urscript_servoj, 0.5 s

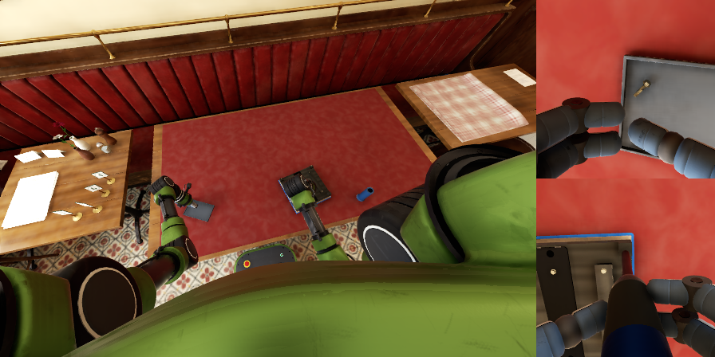R joints -10 -20 116 -38 -92 -99, 346 -239 907, -1 2 -100, -26 96 3, 18, tips 0 -16 126, 12 22 130, -12 15 129. L joints 18 11 68 17 -98 42, 493 347 800, 13 22 -97, -48 -84 -26, 3, tips 0 11 130, 12 -9 131, -12 -9 131. Torso joints 752. Base. Camera 91 -12 1738, 43 -10 -89, -23 -97 0
servoj([-0.1723, -0.3422, 2.0326, -0.6672, -1.6125, -1.7244]) # right
rq_move(219) # right
set_thumb([0.000, -0.016, 0.126]) # right
set_index([0.012, 0.022, 0.130]) # right
set_middle([-0.012, 0.015, 0.129]) # right
servoj([0.3133, 0.1938, 1.1935, 0.2884, -1.7115, 0.7247]) # left
rq_move(249) # left
set_thumb([0.000, 0.011, 0.130]) # left
set_index([0.012, -0.009, 0.131]) # left
set_middle([-0.012, -0.009, 0.131]) # left
set_torso([0.752])
set_base([0.000, 0.000, 0.0000])

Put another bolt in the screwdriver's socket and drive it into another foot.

servoj([-0.1712, -0.3464, 2.0088, -0.6649, -1.5900, -1.7077]) # right
rq_move(249) # right
set_thumb([0.000, -0.001, 0.117]) # right
set_index([0.012, 0.004, 0.122]) # right
set_middle([-0.012, 0.004, 0.123]) # right
servoj([0.3121, 0.1945, 1.1944, 0.2883, -1.7132, 0.7265]) # left
set_thumb([0.000, 0.010, 0.130]) # left
set_index([0.012, -0.009, 0.130]) # left
set_middle([-0.012, -0.010, 0.131]) # left
set_base([0.000, 0.000, 0.0002])
